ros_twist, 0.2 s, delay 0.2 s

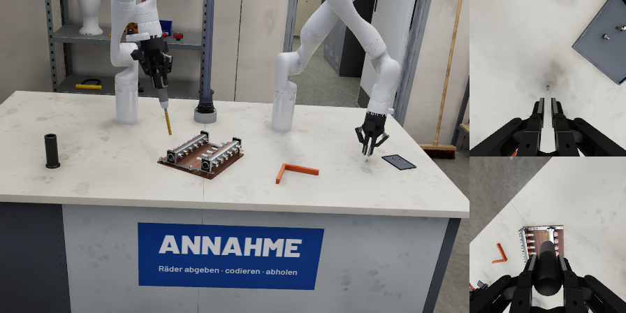R 446 -162 1066, 13 21 -97, -56 -79 -24, 31. L 368 617 815, 11 -8 -99, 57 82 0, 11. Camera 2093 -18 1566, -90 7 -42, 4 100 7

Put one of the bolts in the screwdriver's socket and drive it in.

right_twist: {linear: {x: 0.000, y: 0.000, z: 0.000}, angular: {x: 0.00, y: 0.00, z: 0.00}}
right_gripper: {position: 0.001}
left_twist: {linear: {x: -0.001, y: 0.000, z: -0.003}, angular: {x: 0.00, y: 0.00, z: 0.00}}
left_gripper: {position: 0.011}
